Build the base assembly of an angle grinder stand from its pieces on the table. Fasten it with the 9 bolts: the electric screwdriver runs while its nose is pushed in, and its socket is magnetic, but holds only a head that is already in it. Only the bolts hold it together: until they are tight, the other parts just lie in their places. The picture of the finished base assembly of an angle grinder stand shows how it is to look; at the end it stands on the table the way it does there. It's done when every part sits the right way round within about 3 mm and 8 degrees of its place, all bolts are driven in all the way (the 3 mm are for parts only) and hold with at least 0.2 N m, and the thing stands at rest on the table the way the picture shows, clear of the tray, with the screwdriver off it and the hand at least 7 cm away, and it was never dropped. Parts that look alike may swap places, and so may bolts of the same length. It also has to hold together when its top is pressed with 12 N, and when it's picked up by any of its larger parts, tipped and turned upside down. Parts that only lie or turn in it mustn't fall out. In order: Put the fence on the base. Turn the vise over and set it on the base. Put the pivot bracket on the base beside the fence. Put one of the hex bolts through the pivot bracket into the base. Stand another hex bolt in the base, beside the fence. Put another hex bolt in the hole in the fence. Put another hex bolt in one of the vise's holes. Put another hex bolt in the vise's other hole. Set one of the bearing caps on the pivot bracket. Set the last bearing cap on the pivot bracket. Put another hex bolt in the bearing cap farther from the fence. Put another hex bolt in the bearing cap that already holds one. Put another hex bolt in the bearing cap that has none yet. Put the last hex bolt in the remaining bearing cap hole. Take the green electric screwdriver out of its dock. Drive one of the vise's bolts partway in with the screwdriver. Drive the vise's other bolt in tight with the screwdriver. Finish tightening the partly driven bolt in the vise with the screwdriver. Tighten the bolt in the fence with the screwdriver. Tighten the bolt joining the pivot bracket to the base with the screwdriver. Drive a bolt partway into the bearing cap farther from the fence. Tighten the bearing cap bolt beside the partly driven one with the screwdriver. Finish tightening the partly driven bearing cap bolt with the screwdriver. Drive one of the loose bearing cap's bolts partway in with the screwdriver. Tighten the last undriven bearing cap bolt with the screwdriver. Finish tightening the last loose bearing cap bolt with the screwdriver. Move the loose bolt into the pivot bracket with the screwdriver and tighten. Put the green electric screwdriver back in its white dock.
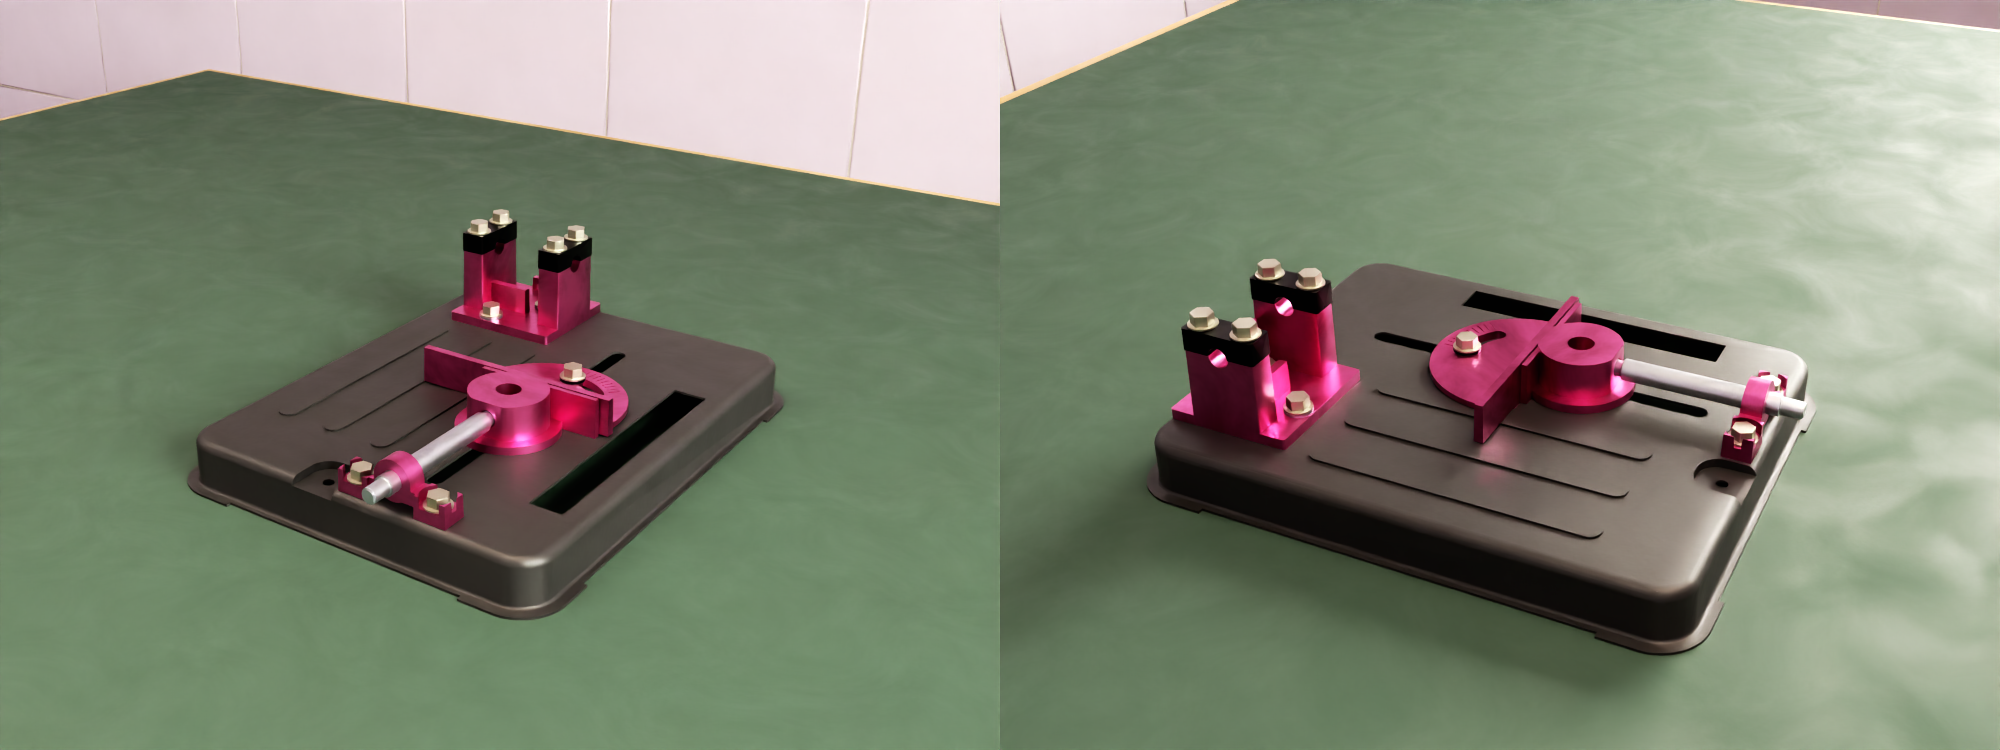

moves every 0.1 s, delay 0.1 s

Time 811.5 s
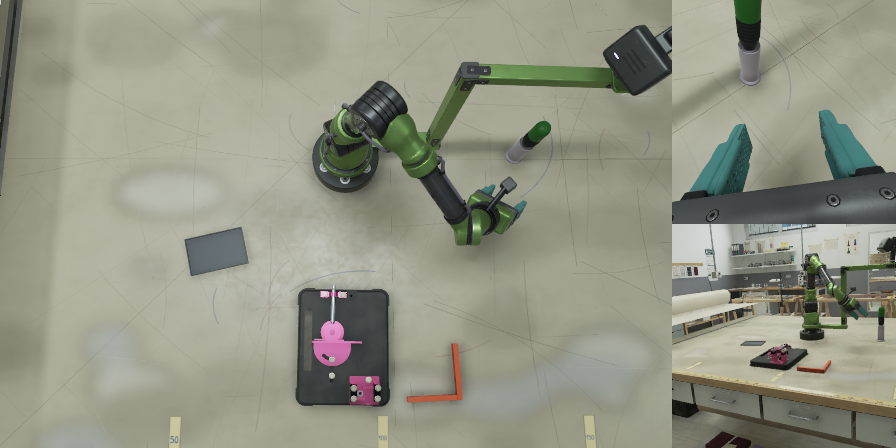C579 R599797324558568545577473442067e518712339

R519505549516506504500
R518504546515505504500
R516505538513504503500
R513506529510503502500
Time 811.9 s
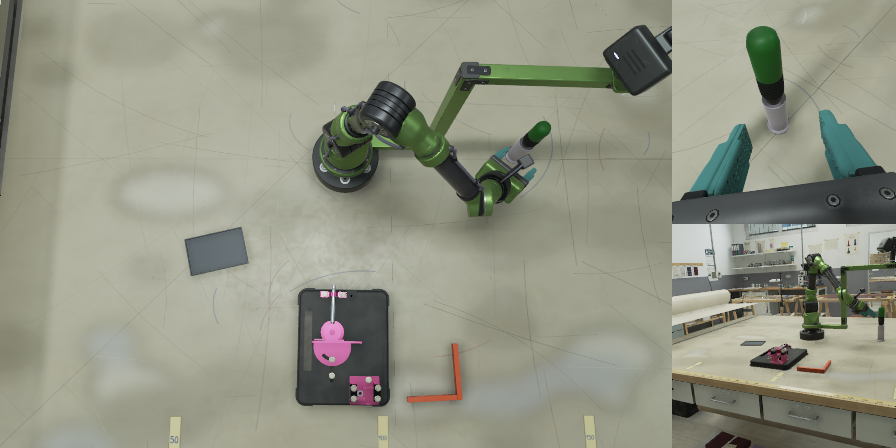C579 R608800347558558557572495431067e523713338

R510505518506502501500
R506504510502501501500
R503502504
hold
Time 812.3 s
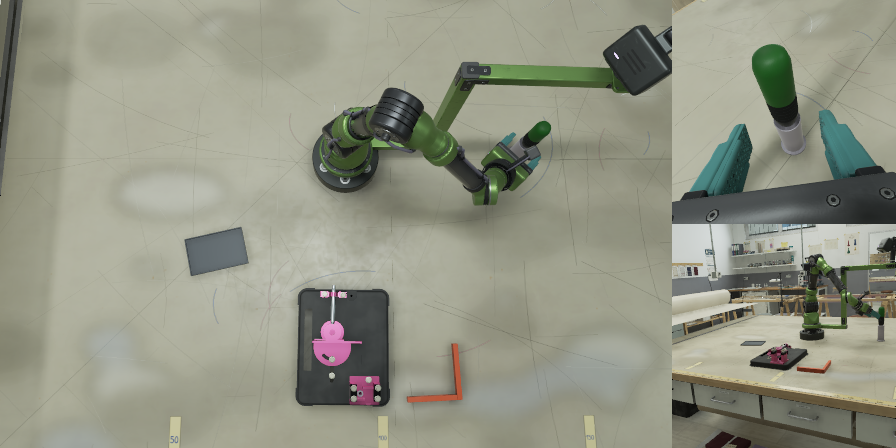C579 R611802353558556558571500429067e526714337

hold
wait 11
R501501501
R502502503
R505504506
